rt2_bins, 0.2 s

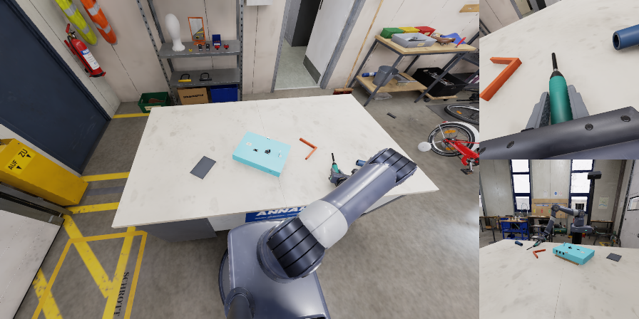R 464 -486 23, 84 -30 -45, -34 -94 -1, 31. Base. Head -6 54. Camera 13 144 843, 59 -6 -81, -10 -99 0

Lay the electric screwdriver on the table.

0 128 129 126 128 128 128 189 128 128 128 128 128
